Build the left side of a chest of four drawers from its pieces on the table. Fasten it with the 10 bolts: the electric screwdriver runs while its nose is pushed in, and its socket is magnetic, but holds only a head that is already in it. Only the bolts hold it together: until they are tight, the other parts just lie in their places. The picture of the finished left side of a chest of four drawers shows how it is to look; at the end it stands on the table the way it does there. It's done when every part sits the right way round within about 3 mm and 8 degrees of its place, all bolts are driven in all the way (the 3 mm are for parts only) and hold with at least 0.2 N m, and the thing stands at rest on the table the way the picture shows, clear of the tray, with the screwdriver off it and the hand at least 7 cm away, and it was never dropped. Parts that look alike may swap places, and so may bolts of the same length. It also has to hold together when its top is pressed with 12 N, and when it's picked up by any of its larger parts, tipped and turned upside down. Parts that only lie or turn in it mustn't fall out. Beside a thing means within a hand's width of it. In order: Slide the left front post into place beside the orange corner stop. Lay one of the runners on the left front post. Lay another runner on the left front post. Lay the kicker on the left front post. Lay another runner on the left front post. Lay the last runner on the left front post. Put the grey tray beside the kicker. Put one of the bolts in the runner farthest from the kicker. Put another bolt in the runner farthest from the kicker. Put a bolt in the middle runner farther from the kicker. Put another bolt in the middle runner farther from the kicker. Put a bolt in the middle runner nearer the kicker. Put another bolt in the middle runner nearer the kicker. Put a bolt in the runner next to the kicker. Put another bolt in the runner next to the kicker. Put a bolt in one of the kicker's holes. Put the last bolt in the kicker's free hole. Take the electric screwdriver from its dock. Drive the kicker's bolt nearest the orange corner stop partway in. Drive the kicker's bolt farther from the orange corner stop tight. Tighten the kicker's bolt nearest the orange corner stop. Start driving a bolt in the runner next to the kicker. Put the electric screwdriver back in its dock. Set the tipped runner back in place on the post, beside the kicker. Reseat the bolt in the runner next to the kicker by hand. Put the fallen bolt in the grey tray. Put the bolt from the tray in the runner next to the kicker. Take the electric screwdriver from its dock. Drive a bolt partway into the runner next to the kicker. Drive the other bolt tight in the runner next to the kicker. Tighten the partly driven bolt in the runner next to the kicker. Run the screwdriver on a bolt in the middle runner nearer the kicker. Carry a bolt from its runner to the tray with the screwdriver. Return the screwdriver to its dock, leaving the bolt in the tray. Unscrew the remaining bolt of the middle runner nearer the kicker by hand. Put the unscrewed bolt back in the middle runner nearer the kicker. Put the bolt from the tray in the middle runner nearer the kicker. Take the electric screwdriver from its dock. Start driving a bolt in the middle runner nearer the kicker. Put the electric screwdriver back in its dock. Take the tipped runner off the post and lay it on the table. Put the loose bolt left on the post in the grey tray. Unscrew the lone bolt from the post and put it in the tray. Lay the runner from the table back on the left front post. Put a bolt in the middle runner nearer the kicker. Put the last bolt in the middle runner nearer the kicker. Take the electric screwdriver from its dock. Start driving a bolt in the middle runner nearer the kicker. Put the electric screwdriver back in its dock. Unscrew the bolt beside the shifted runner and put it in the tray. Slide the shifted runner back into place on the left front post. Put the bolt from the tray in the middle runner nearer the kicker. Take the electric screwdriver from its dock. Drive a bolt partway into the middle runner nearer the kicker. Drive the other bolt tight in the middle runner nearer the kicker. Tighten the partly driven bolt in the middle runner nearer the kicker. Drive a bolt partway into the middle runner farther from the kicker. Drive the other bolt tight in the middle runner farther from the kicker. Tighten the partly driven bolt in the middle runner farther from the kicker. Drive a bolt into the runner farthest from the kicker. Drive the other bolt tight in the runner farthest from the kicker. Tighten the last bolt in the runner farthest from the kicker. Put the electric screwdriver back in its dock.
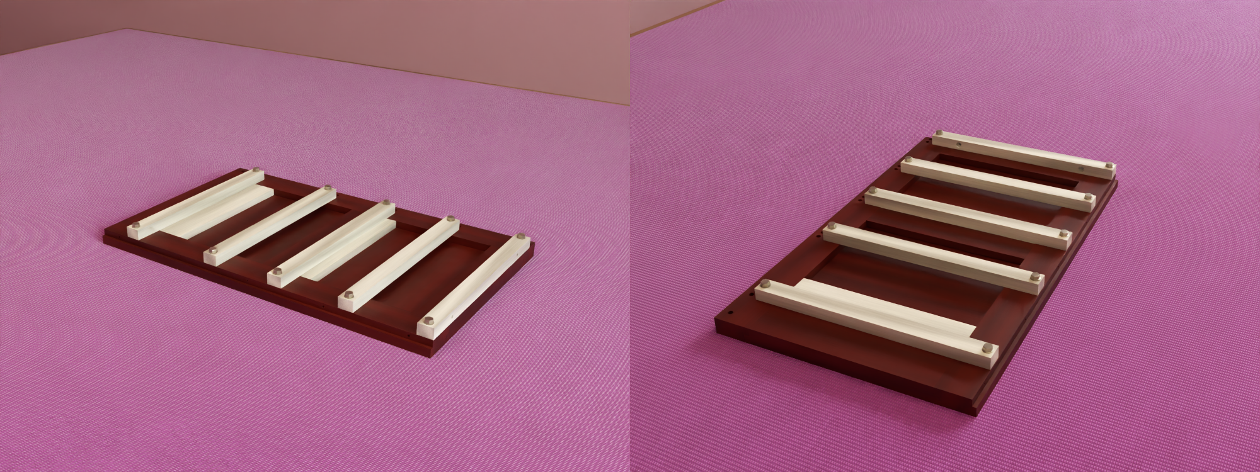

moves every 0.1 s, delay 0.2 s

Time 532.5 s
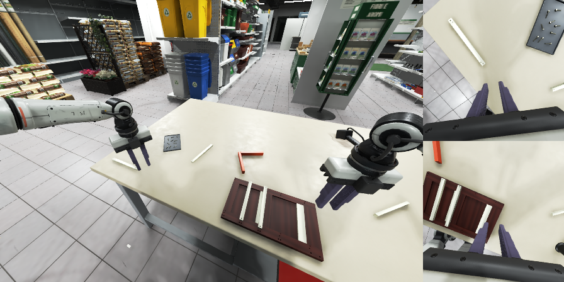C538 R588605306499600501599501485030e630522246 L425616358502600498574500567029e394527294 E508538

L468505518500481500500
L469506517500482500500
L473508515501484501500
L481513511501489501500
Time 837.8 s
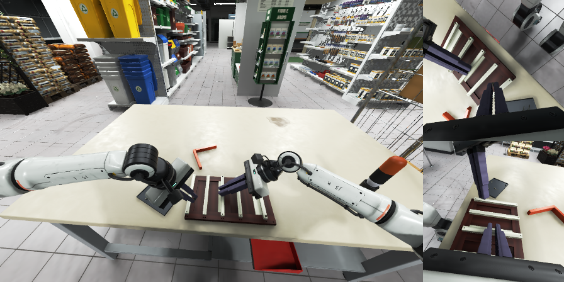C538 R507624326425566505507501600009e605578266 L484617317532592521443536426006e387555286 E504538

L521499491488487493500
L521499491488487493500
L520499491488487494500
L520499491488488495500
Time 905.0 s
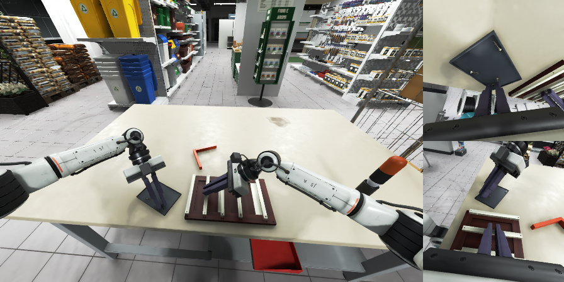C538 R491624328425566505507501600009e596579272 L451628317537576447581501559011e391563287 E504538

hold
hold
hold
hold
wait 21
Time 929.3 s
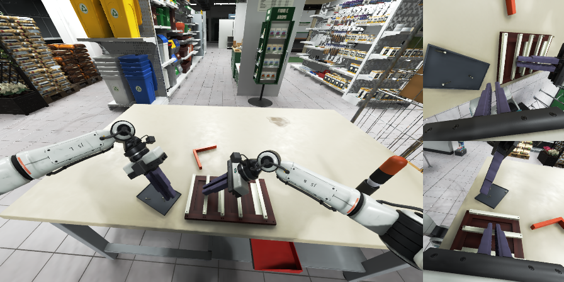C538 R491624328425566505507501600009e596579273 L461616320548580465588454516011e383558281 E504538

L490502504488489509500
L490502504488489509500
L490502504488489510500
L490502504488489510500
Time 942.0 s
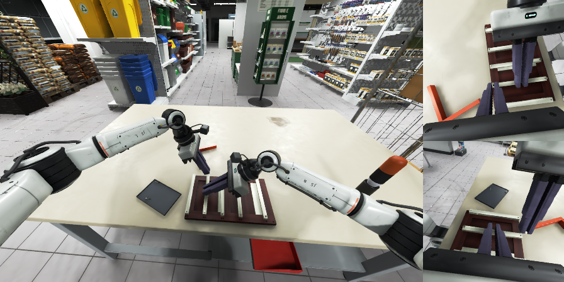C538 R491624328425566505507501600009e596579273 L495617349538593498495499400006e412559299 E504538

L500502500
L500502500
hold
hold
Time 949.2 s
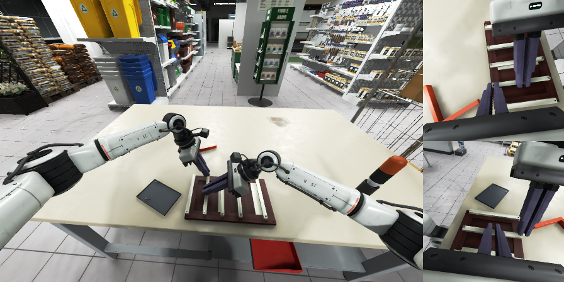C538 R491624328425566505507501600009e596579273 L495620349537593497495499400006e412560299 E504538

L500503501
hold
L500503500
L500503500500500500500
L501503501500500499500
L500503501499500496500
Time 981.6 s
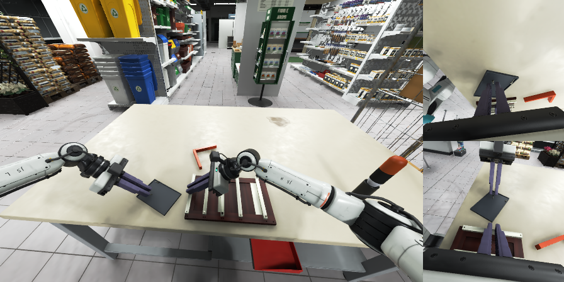C538 R476624329425566505507501600009e585580279 L435626328566575500498501600011e367555260 E504538

L500503501
L500503501
L500502500
hold
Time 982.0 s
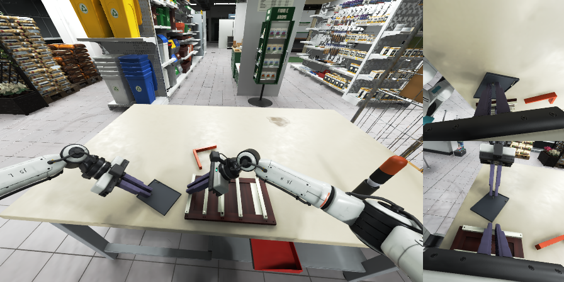C538 R476624329425566505507501600009e585580279 L435628328566575500498501600011e368556261 E504538

L500502500499500500489
hold
hold
hold
hold
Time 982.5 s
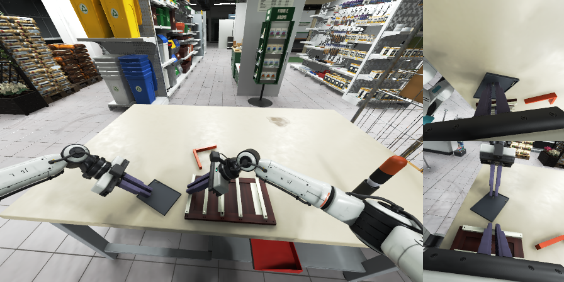C538 R476624329425566505507501600009e585580279 L435628328566575500498502600010e368556261 E504538

hold
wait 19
L500497499500500501500
L500489499
L501482500502502500500
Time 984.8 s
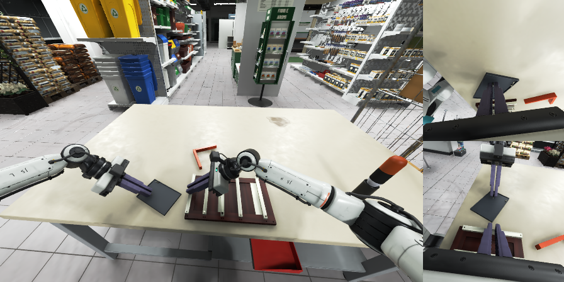C538 R476624329425566505507501600009e585580279 L435628328566575500498502600006e368556261 E504538

L503481499504505500500
L505486498506508501500
L507493496509512502500
L508497496511515502500
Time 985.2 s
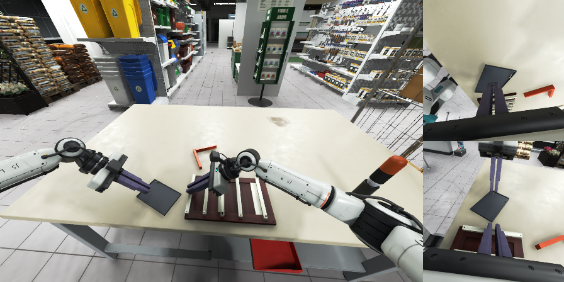C538 R476624329425566505507501600009e585580279 L436621327565576500503497600006e367554260 E504538

L509499496512515502500
L509499496512515502500
L508499496512515502500e499496500
L509499496512515502500
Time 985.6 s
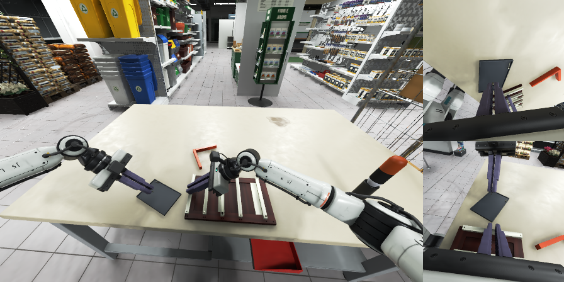C538 R476624329425566505507501600009e585580279 L439619326562578499525481595006e367554260 E504538

L509499496512515502500
L509499496512515502500
L509499496511515502500
L508499495511515502500
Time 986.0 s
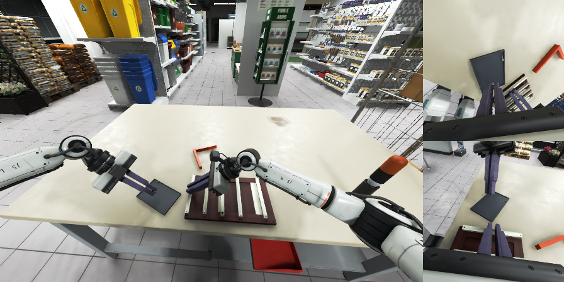C538 R476623329425566505507501600009e585580279 L443618325560580500546466582006e367552260 E504538

L508499495511515502500
L508499496511515502500
L509499497511516503500
L509499496511516503500
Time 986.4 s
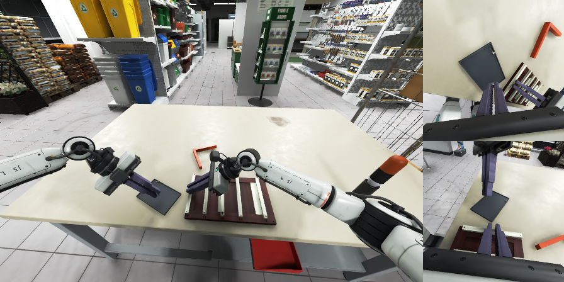C538 R476623329425566505507501600009e585580279 L447618323557582500564455562006e367553261 E504538

L509499496511516502500
L509499496511516502500
L509500496510516503500
L509499496510516503500
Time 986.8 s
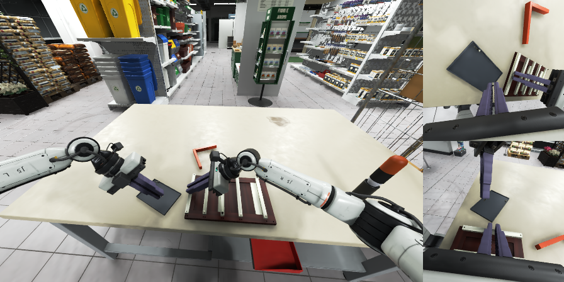C538 R476623329425566505507501600009e585580279 L451617322554584501578449536006e368553262 E504538

L508499496510516502500
L508499496510516502500
L509500496510516503500
L509499496510516503500
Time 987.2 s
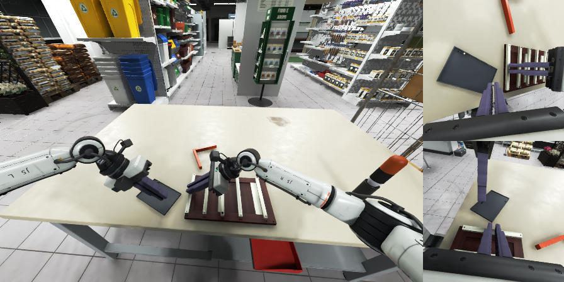C538 R476623329425566505507501600009e585580279 L455616320551586501585449508006e369554264 E504538

L508499496510516502500
L509499496509516502500
L509500495509517503500
L509500495509517503500
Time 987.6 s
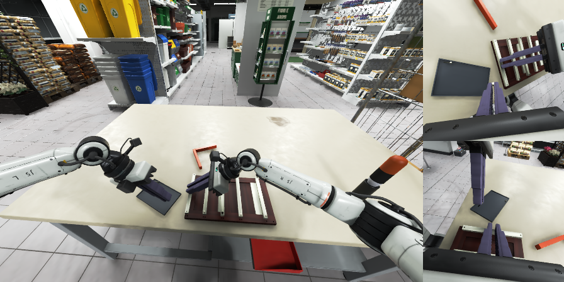C538 R476623329425566505507501600009e585580279 L459616318549587503586453479006e370554265 E504538

L509499496509516503500
L508499496509516503500
L508500496509517503500e504498506
L509500495509517503500
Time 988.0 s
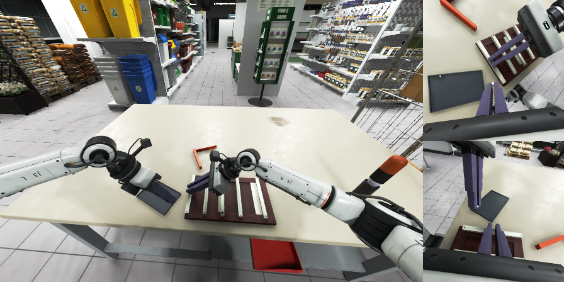C538 R476623329425566505507501600009e585580279 L464615316545589503579462452006e372555268 E504538

L509500496509517503500
L508500496509517503500
L509499496508517503500
L509499496508517503500
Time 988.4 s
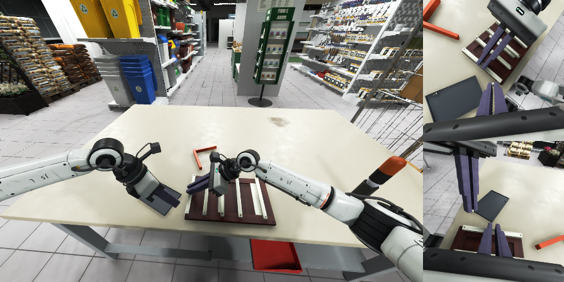C538 R476624329425566505507501600009e585580278 L468616314542591504564473428006e374556271 E504538

L508500496508517503500
L508500496508517503500
L509500496508517503500
L508501496507516503500
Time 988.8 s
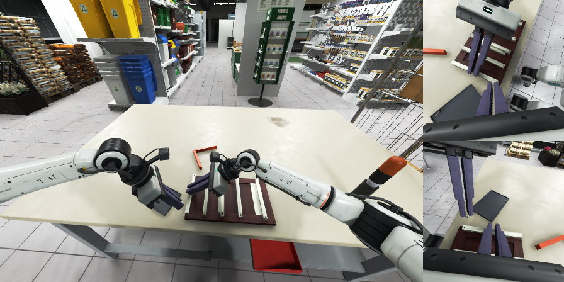C538 R476624329425566505507501600009e585580278 L472615312539592505544486411006e376557274 E504538

L507502497506514502500
L505505498505510502500
L503510499503505501500
L501511499
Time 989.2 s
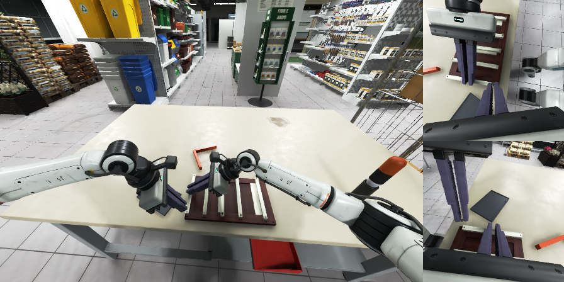C538 R476624329425566505507501600009e585580278 L476616310537593506523497403006e379558277 E504538

L500507500
L500504500
hold
L500502500
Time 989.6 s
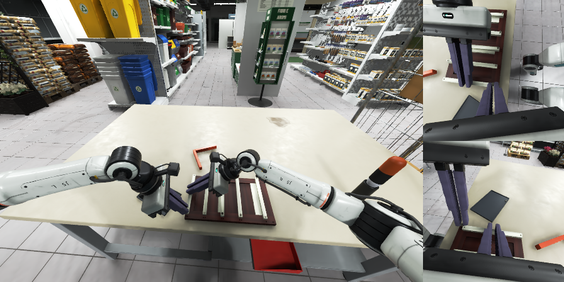C538 R476624329425566505507501600009e585580278 L476619310537593507521499402006e380559278 E504538

L500501500
hold
hold
hold
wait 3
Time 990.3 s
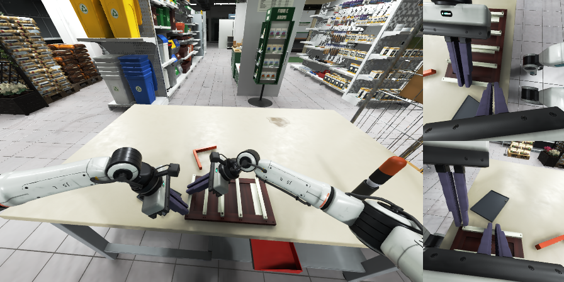C538 R476624329425566505507501600009e585580278 L476620310537593507521499402006e380559277 E504538

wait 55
L500501500
L499503501
L499504501
L499503500
L500502500
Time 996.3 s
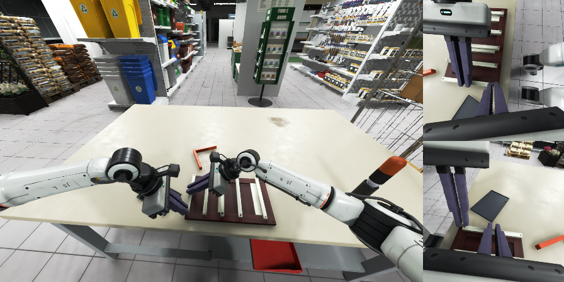C538 R476624329425566505507501600009e585580278 L476621310537593507521499402006e380560277 E504538

L500502500
hold
L500502501
hold
L501502500
hold
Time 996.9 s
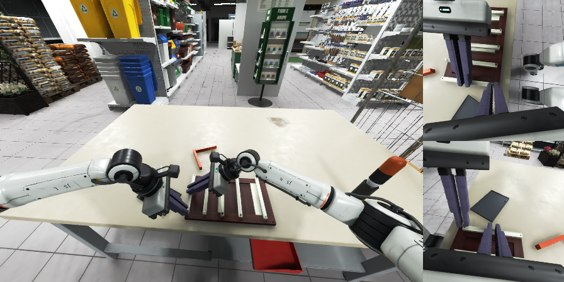C538 R476624329425566505507501600009e585580279 L476621310537593507521499402006e380560277 E504538

L501502501500500499500
L500502501501500496500
L499501501502500492500
L499501501503500489500
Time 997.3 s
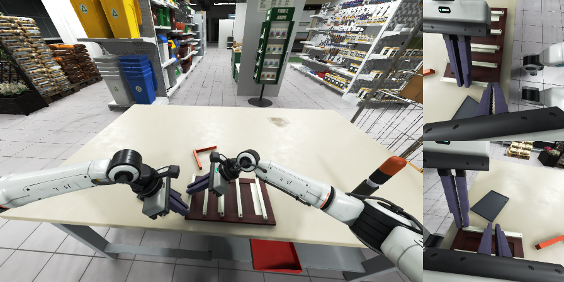C538 R476624329425566505507501600009e585580278 L476622310538592507520499402006e380560277 E504538

L499501501503500488500
L499501500503500487500
L499501500503500487500
L499501501502500489500
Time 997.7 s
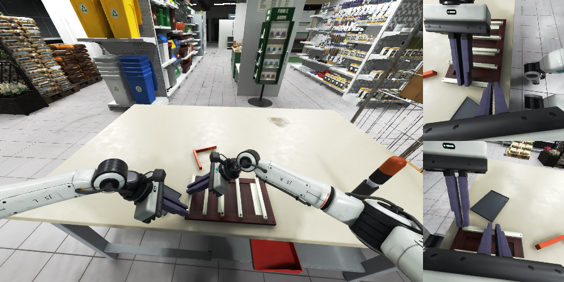C538 R476624329425566505507501600009e585580278 L475622310553584510520499402006e373560269 E504538

L499502501501500492500
L499502501501499496500
hold
hold
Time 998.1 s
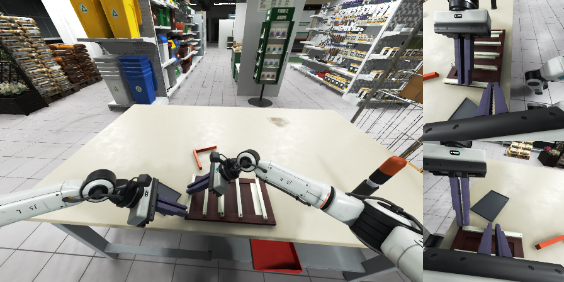C538 R476624329425566505507501600009e585580278 L475622310565575512520498402006e369560261 E504538

L499500501500500500500
hold
hold
hold
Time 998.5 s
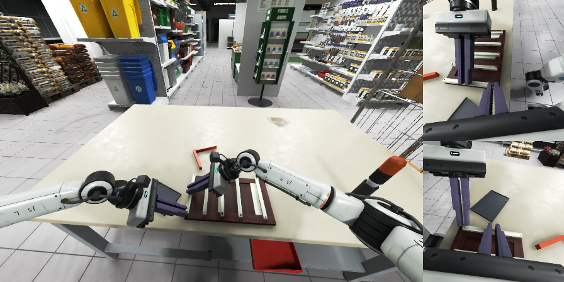C538 R476624329425566505507501600009e585580278 L475622310566574512520498402006e368560260 E504538

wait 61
L500501501
L500502501500500500514
L500502501500500500505
hold
hold
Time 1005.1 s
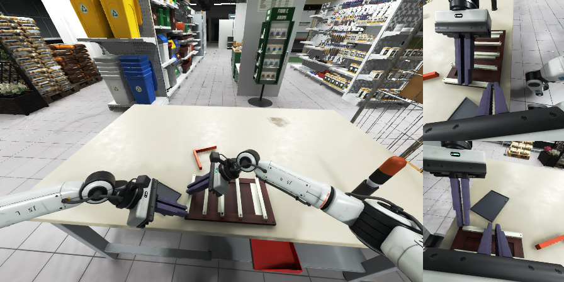C538 R476624329425566505507501600009e585580278 L475623310566574512520498402006e369560260 E504538

hold
hold
hold
L497494500
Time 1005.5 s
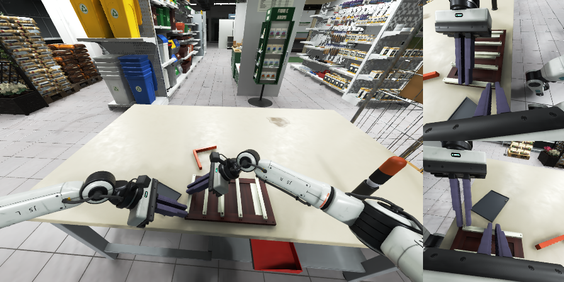C538 R476624329425566505507501600009e585580278 L475623310566574512520498402011e369560260 E504538

L493487500501500501489
L486486507501502505500
L480489515501505510500
L477494521502507513500
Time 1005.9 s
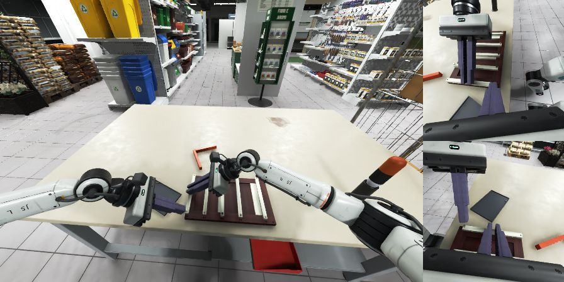C538 R476624329425566505507501600009e585580278 L473619310564575513520499402000e368558259 E504538

L475499524503508515500e508494519
L474501526502509516500
L473500527502509517500
L473500526501509517500
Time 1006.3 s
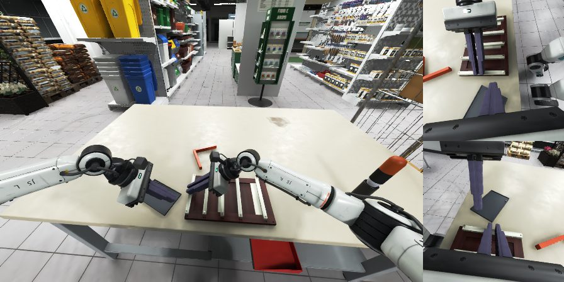C538 R476624329425566505507501600009e585580279 L463617320549586509508506401000e369555264 E504538

L473501526501510516500
L474501527500510516500
L473501527500509516500
L473500527499510516500
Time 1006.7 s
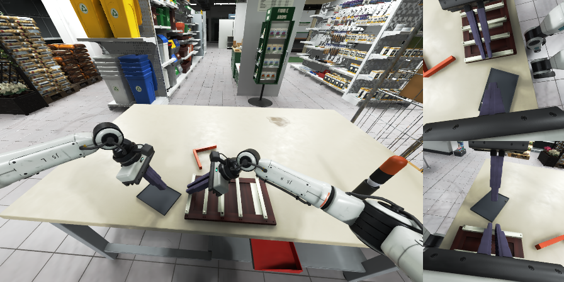C538 R476624329425566505507501600009e585580279 L452617331529596505492508401000e375554274 E504538

L473500526499510516500
L478503522499508513500
L483508516499506510500
L490511510500504506500
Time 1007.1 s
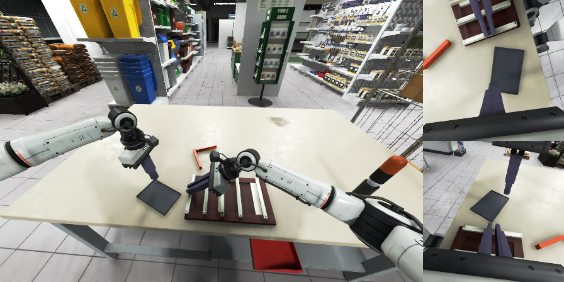C538 R476624329425566505507501600009e585580279 L441617342506600501476502403000e384552284 E504538

L495513504
L499510501
hold
hold
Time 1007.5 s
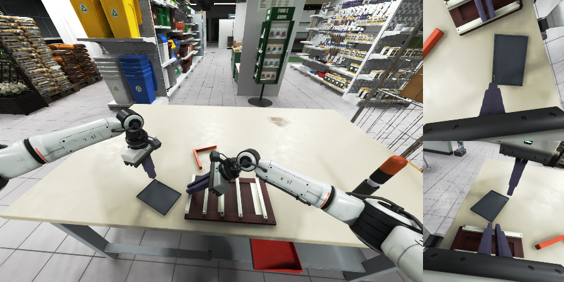C538 R476624329425566505507501600009e585580279 L438622346499600500471500404000e388552287 E504538

hold
hold
hold
hold
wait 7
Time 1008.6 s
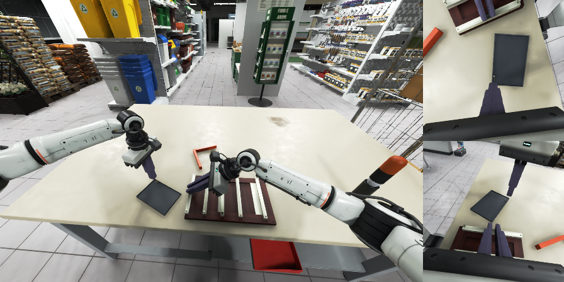C538 R476624329425566505507501600009e585580279 L438622346499600501471500404000e388553287 E504538

hold
hold
hold
hold
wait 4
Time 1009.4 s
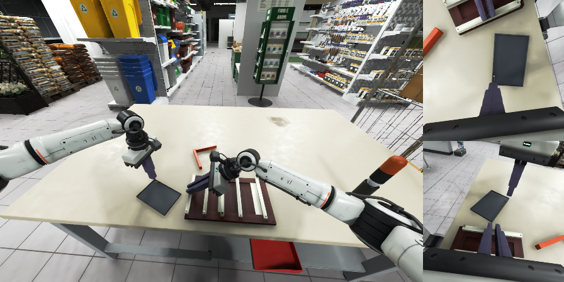C538 R476624329425566505507501600009e585580279 L438622346499600501471500404000e388553287 E504538

hold
hold
L502501499
L507502498
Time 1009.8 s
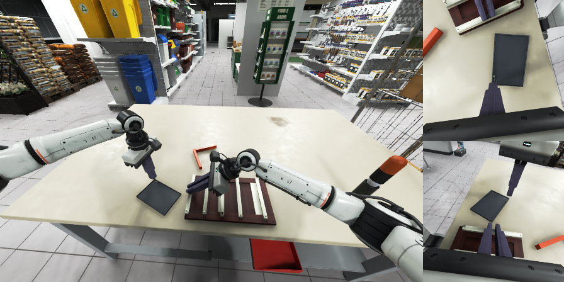C538 R476624329425566505507501600009e585580279 L438622346499600501471500404000e388553287 E504538

L512504497
L513505497
L510506497
L505506498
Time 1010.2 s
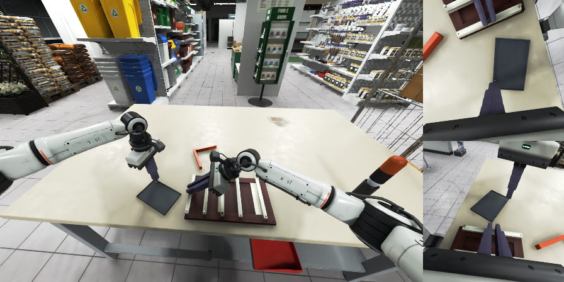C538 R476624329425566505507501600009e585580279 L441624345499600501471500404000e389553288 E504538

L501506500
L499505500
L499504500
L499503500
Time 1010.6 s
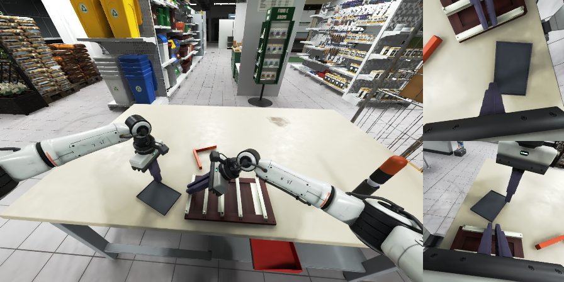C538 R476624329425566505507501600009e585580279 L443626344499600501471500404000e390554289 E504538

L499503499
L498503495
L497503492
L497502491
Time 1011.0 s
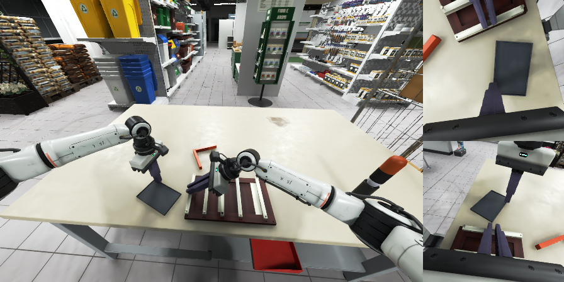C538 R476624329425566505507501600009e585580279 L443626344499600501471501404000e390555289 E504538

L497503491
L497503492
L498503493
L499502497
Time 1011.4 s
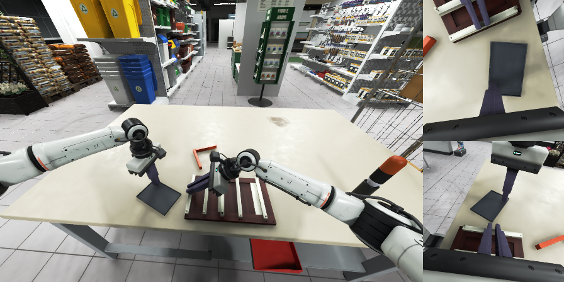C538 R476624329425566505507501600009e585580279 L442626340499600501471501404000e387555287 E504538

L500501499
L500498500
L498495500
L496492501
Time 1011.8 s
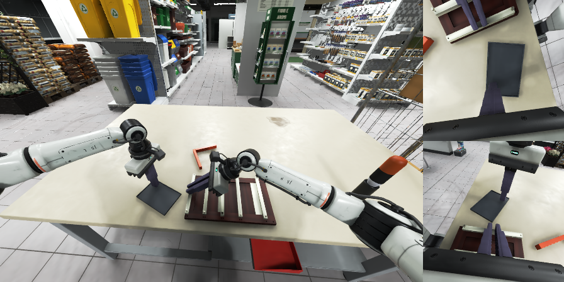C538 R476624329425566505507501600009e585580279 L442626339499600501471500404000e386555286 E504538

L491492503
L485493505
L486495504
L493498502
